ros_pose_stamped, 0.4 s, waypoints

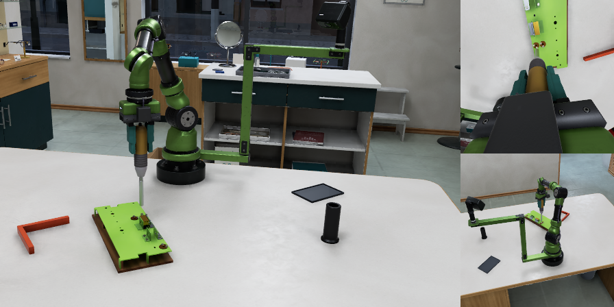R 400 -20 225, 2 1 -100, 53 -85 0, 34. Camera 1586 345 612, -95 -10 -31, -12 99 4
pose: {position: {x: 0.3998, y: -0.0204, z: 0.2253}, orientation: {x: -0.961, y: -0.276, z: -0.009, w: 0.002}}
gripper: {position: 0.0344}

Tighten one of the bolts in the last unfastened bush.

pose: {position: {x: 0.3991, y: -0.0199, z: 0.2057}, orientation: {x: -0.961, y: -0.277, z: -0.009, w: 0.003}}
gripper: {position: 0.0000}
